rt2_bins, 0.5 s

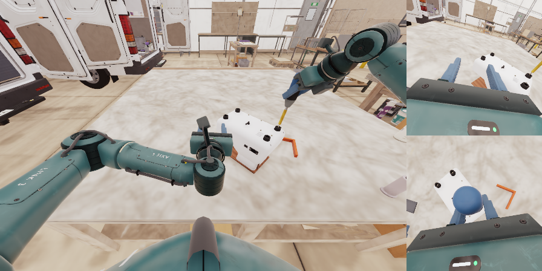R 581 -316 348, 59 17 -79, 27 -96 0, 36. L 481 -30 277, 99 -9 -13, -9 -100 0, 60. Base. Head 0 40. Camera 115 0 547, 77 0 -64, 0 -100 0

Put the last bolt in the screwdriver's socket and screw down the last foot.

0 128 128 122 128 128 128 194 128 128 128 128 128 128 117 128 128 128 128 128
